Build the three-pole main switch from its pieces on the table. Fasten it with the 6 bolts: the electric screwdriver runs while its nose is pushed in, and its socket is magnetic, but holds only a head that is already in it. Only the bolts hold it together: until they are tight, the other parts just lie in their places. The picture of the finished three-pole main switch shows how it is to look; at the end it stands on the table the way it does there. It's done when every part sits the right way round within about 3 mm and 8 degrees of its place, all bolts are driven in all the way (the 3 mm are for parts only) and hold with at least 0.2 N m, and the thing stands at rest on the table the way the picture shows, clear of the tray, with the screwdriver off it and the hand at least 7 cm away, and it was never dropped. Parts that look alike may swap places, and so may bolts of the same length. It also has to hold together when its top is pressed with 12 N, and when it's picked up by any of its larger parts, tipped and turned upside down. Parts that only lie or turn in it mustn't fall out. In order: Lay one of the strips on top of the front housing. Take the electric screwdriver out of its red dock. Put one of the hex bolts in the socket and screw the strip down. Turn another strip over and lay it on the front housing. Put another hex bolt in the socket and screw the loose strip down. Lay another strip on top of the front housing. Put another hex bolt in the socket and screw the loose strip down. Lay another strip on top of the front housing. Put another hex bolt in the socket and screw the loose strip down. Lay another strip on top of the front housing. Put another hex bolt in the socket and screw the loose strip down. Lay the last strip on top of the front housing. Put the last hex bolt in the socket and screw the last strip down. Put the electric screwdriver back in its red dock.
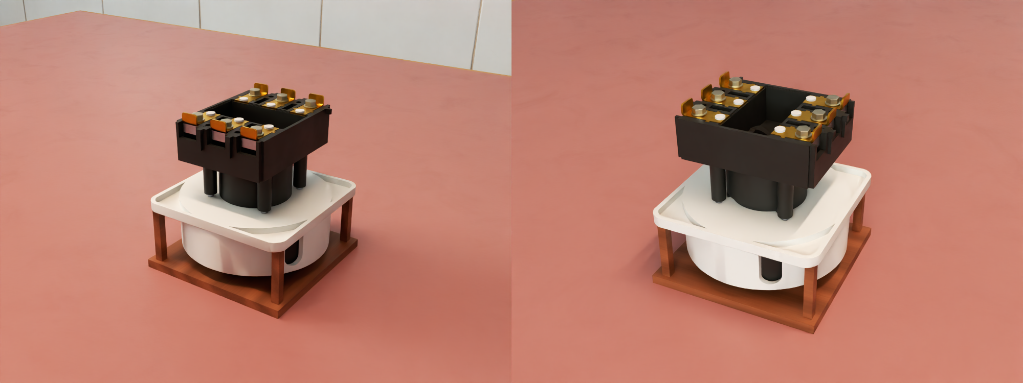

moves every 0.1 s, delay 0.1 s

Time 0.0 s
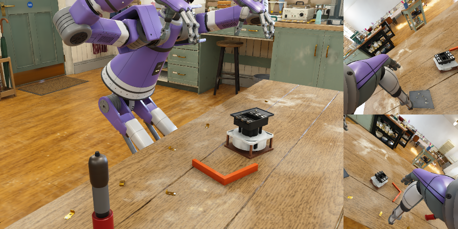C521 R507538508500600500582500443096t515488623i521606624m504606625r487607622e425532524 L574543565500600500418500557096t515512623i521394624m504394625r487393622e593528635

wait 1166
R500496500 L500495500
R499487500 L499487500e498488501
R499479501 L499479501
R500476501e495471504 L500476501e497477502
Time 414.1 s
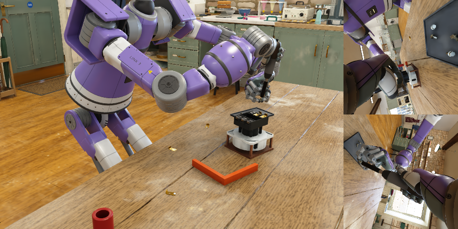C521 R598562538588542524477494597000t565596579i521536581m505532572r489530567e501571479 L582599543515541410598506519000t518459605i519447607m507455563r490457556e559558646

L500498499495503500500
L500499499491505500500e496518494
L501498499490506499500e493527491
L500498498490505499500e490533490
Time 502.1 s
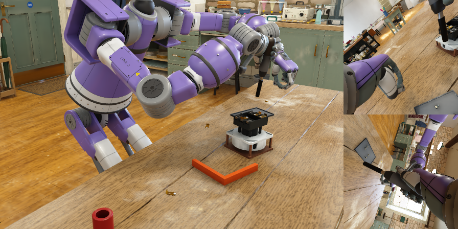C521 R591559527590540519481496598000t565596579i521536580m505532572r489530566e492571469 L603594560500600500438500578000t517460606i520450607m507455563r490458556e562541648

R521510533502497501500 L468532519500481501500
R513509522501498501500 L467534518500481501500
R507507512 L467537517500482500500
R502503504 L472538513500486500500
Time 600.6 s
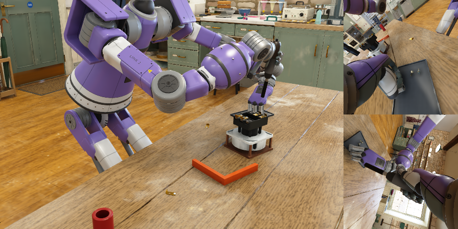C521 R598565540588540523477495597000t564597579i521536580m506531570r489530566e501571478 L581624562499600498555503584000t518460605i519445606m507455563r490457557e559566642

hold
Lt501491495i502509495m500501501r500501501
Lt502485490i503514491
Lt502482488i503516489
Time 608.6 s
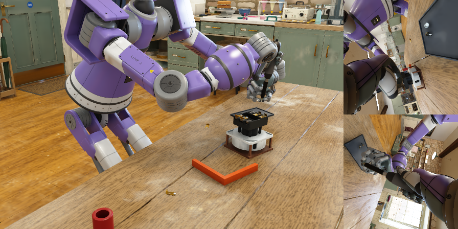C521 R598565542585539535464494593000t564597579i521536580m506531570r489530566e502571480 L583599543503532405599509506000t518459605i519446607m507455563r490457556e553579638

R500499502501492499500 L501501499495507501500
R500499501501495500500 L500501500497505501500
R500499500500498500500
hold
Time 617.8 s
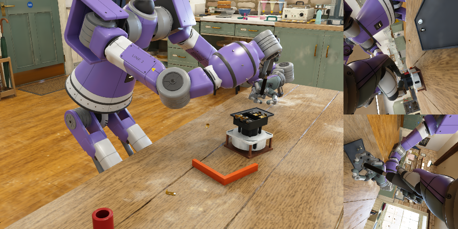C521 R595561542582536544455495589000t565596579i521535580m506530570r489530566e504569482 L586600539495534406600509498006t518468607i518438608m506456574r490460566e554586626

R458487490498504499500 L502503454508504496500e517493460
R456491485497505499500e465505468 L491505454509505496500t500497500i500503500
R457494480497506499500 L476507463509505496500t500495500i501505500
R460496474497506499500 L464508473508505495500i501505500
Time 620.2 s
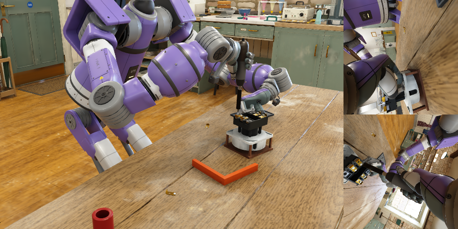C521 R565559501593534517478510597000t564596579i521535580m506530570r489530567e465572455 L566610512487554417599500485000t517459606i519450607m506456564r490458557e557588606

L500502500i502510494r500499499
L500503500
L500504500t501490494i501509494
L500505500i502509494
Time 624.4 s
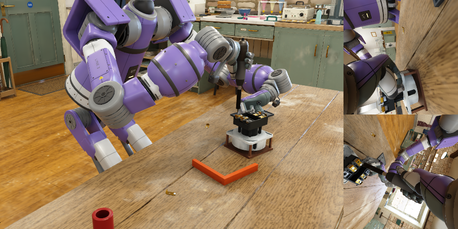C521 R565558501593534517478510597000t564596579i521535580m506530570r489530567e465572455 L566611512487554417599500485000t517459606i519450607m506455563r490457555e557589606

hold
hold
hold
hold
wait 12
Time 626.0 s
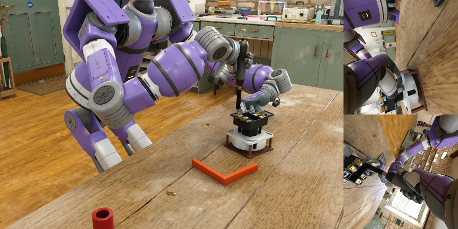C521 R565558501593534517478510597000t564596579i521535580m506530570r489530567e465572455 L566611512487554417599500485000t517459606i519450607m506455563r490457555e557589606

hold
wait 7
R502502501499500501500
R503504503498500501500
R503505503498500501500
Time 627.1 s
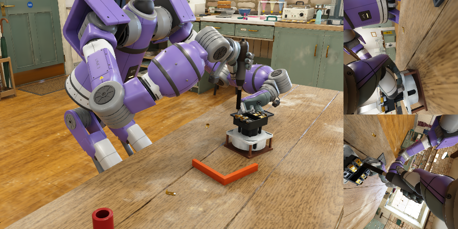C521 R566559501592534517478510597000t564596579i521535580m506530570r489530567e466572455 L566611512487554417599500485000t517459606i519450607m506455563r490457555e557589606

R502504502
R501503500
R500503500
R500503499
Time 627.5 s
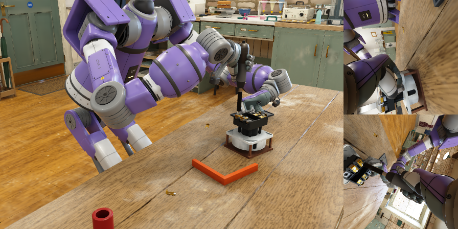C521 R566561502592534517478512597000t564596579i521535580m506530570r489530567e466572455 L566611512487554417599500485000t517459606i519450607m506455563r490457555e557589606

R500503499
hold
R500501500
R500501500
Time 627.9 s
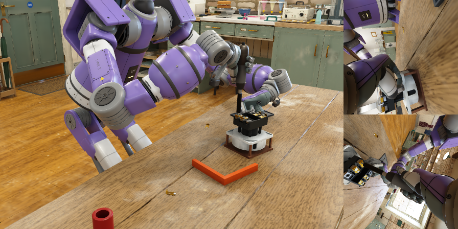C521 R566562502592534517478512597000t564596579i521535580m506530570r489530567e466573455 L566611512487554417599500485000t517459606i519450607m506455563r490457555e557589606

hold
R500501500
hold
R501501499
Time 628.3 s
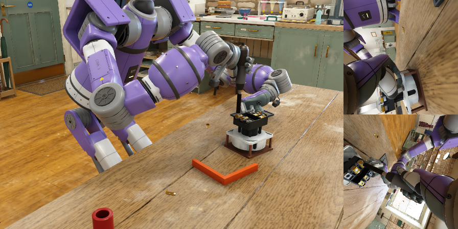C521 R566562502592534517478512597000t564596579i521535580m506530570r489530567e465573455 L566611512487554417599500485000t517459606i519450607m506455563r490457555e557589606

R501501499
R500501500
hold
hold
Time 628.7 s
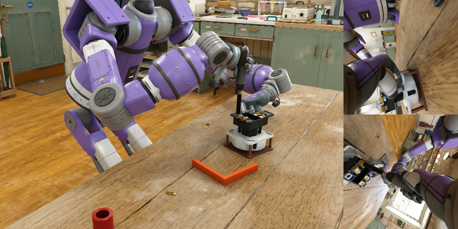C521 R566563502592534517478512597000t564596579i521535580m506530570r489530567e465573455 L566611512487554417599500485000t517459606i519450607m506455563r490457555e557589606

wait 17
R501501499
R502502499
R501503500
R500503500
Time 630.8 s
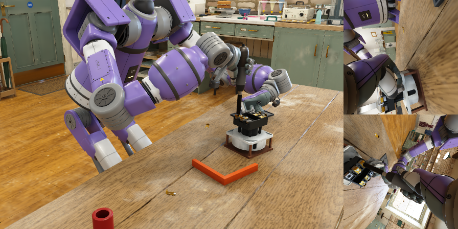C521 R566563502592534517478512597000t564596579i521535580m506530570r489530567e465573455 L566611512487554417599500485000t517459606i519450607m506455563r490457555e557589606

R500502500
R501502499
R501502500
R501503500
R501505500
R501506499
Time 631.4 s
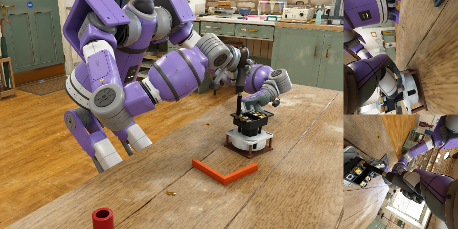C521 R566564502592535517478512597000t564597579i521535580m506530570r488530567e465574456 L566611512487553417599500485000t517459606i519450607m506455563r490457555e557589606

R501506499
R501506500
R501506500
R501506500
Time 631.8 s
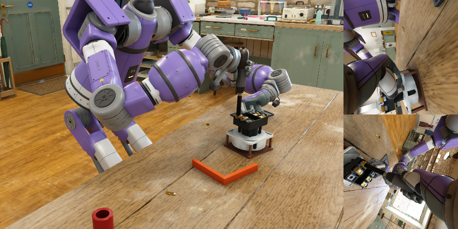C521 R566565502592535517478512597000t564597579i521535580m506530570r488530566e465574456 L566611512487553416599500485000t517459606i519450607m506455563r490457555e557589606

R501506500
R501507500
hold
hold
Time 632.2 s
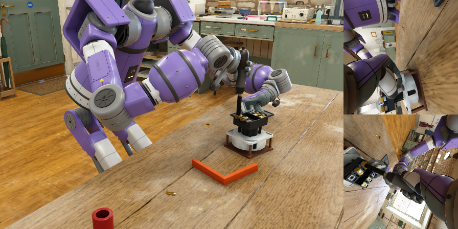C521 R566565502592535517478512597000t564597579i521535580m506530570r488530566e465574456 L566611512487553416599500485000t517459606i519450607m506455563r490457555e557589606

hold
R501507499
hold
R501507499
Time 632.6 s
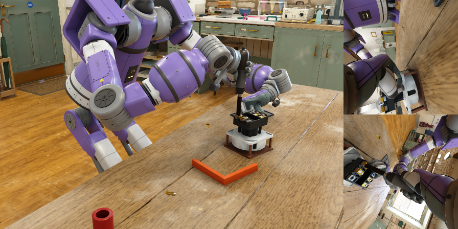C521 R566566502592535517478512597000t564597579i521535579m506530570r488530566e465574456 L566611512487553416599500485000t517459606i519450607m506455563r490457555e557589606

hold
R501507500
R501507500
hold
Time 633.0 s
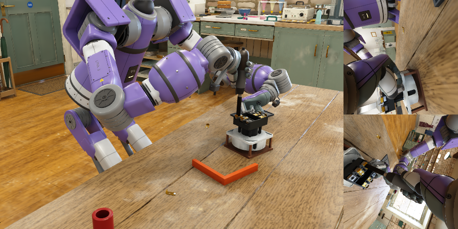C521 R566566502592536517478512597000t564597579i521535580m506530570r488530566e465574456 L566611512487553416599500485000t517459606i519450607m506455563r490457555e557589606

R501507499
hold
R501507500
R501507500
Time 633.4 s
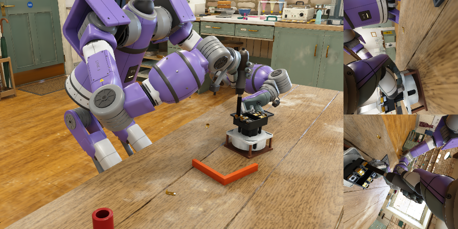C521 R566566502592536517478512597000t564597579i521535580m506530570r488530566e465574456 L566611512487553416599500485000t517459606i519450607m506455563r490457555e557589606

hold
hold
hold
hold
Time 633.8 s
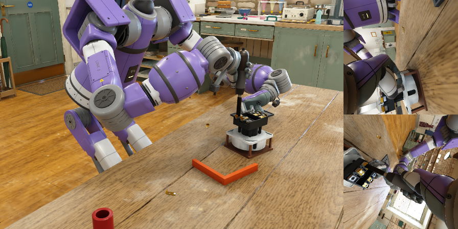C521 R566566502592536517478512597000t564596579i521536580m505531570r488530567e465574456 L566611512487553416599500485000t517459606i519450607m506455563r490457555e557589606

Ri500502500m500502501r501502501
Ri500502500r501502501
Ri500500497m500502497r501501495
Ri501501499m500502501r500502501
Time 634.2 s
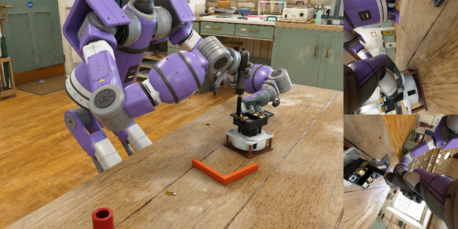C521 R566566502592535517478512597000t564597579i521536581m506531571r489531569e465574456 L566611512487553416599500485000t517459606i519450607m506455563r490457555e557589606

Rr500502501
Rm500502501
R501504500m500502501r501502500e497501499
R500502500i500501499 Le500500503
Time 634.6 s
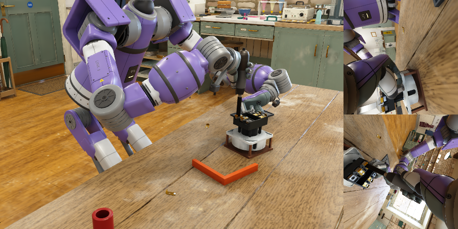C521 R566566502592535516478512597000t564597579i521537582m506531572r488531570e465574456 L566611512487553416599500485000t517459606i519450607m506455563r490457555e557589606

R500500500
R500498500r500502500
R500497500i500501498
R500497500
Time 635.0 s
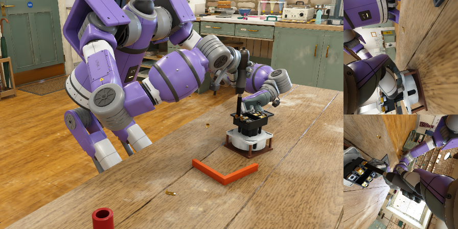C521 R566565502592535517478512597000t564596579i521537582m506532573r489532571e465573455 L566611512487554417599500485000t517459606i519450607m506455563r490457555e557588606

R500495500m499502499
R500493500
R500492500i500500496m500502498
R500494499r500501498
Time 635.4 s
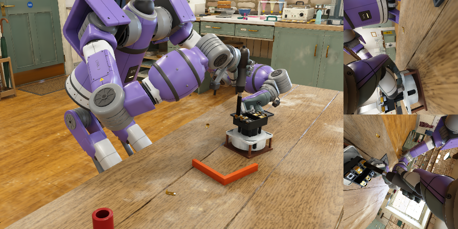C521 R566563502593534517478512597000t565596579i521538583m505533574r489533572e465573455 L566611512487554417599500485000t517459606i519450607m506455563r490457555e557588606

R500495499i500497493m500500493r500500493
R500495499i500497492m500499490r500499488
R500495499i500497494r500499490
R501495499m499501495
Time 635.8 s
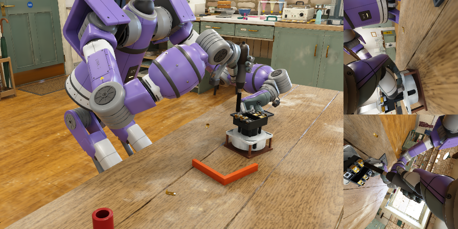C521 R566561502592534517478512597000t564597578i521536579m506531570r489531568e466572455 L566611512487554417599500485000t517459606i519450607m506455563r490457555e557588606

R501497500m499502496r500502495
Rr500502496
Ri500500498
Rm500502497
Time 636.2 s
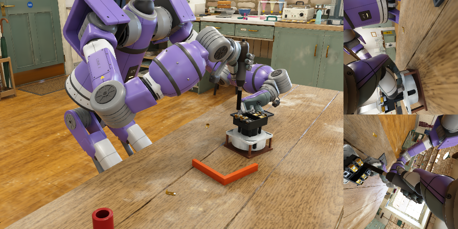C521 R566560502592535517478512597000t564597579i521534578m506530568r489529566e466571455 L566611512487554417599500485000t517459606i519450607m506455563r490457555e557588606

Rr500502496
hold
hold
hold
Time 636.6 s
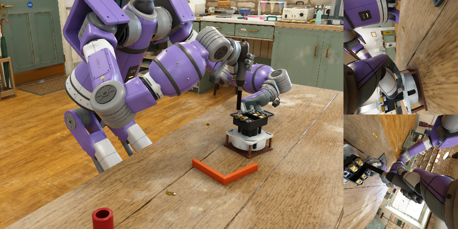C521 R566560502592534517478512597000t564597579i521534579m506530568r489529566e466571455 L566611512487554417599500485000t517459606i519450607m506455563r490457555e557588606

hold
hold
hold
hold
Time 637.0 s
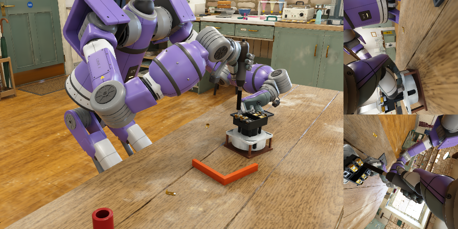C521 R566560502592534517478512597000t564597579i521534579m506530568r489529566e466571455 L566611512487554417599500485000t517459606i519450607m506455563r490457555e557588606

hold
hold
hold
hold
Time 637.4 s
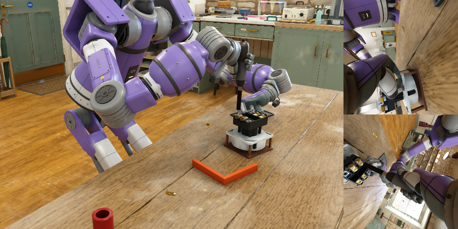C521 R566560502592534517478512597000t564597579i521534579m506530568r489529566e466571455 L566611512487554417599500485000t517459606i519450607m506455563r490457555e557588606

hold
hold
hold
hold
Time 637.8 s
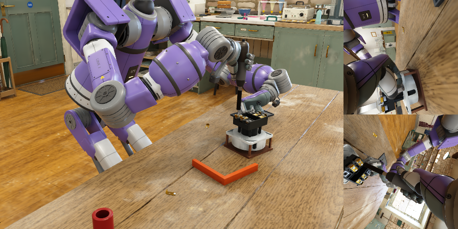C521 R566560502592534517478512597000t564597579i521534579m506530568r489529566e466571455 L566611512487554417599500485000t517459606i519450607m506455563r490457555e557588606

hold
hold
hold
hold
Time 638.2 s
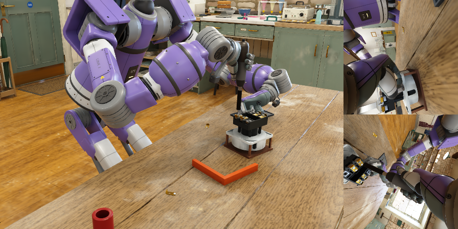C521 R566560502592534517478512597000t564597579i521534579m506530568r489529566e466571455 L566611512487554417599500485000t517459606i519450607m506455563r490457555e557588606

hold
hold
hold
hold
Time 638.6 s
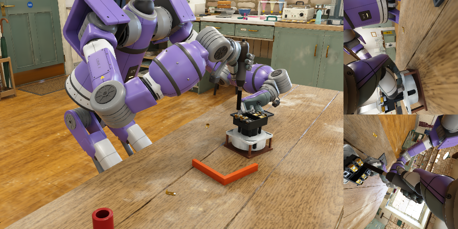C521 R566560502592534517478512597000t564597579i521534579m506530568r489529566e466571455 L566611512487554417599500485000t517459606i519450607m506455563r490457555e557588606

hold
hold
hold
hold
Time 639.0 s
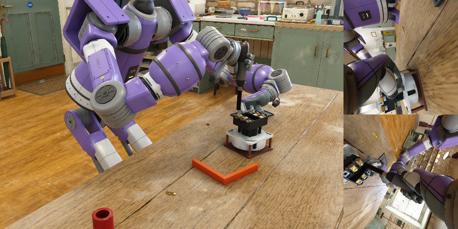C521 R566560502592534517478512597000t564597579i521534579m506530568r489529566e466571455 L566611512487554417599500485000t517459606i519450607m506455563r490457555e557588606

hold
hold
hold
hold
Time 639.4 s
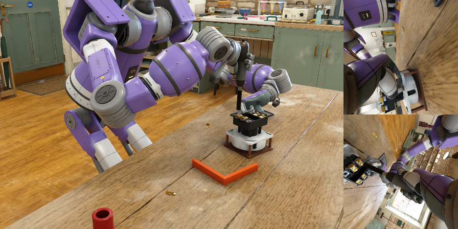C521 R566560502592534517478512597000t564597579i521534579m506530568r489529566e466571455 L566611512487554417599500485000t517459606i519450607m506455563r490457555e557588606

hold
hold
hold
hold
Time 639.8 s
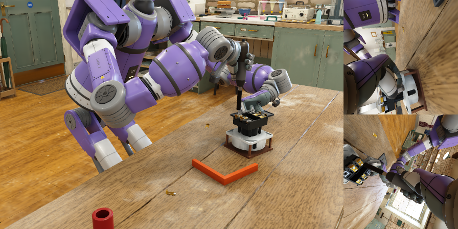C521 R566560502592534517478512597000t564597579i521534579m506530568r489529566e466571455 L566611512487554417599500485000t517459606i519450607m506455563r490457555e557588606

hold
hold
hold
hold
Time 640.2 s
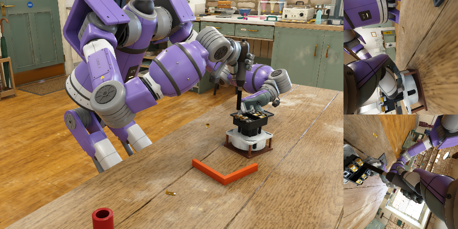C521 R566560502592534517478512597000t564597579i521534579m506530568r489529566e466571455 L566611512487554417599500485000t517459606i519450607m506455563r490457555e557588606

hold
hold
hold
hold
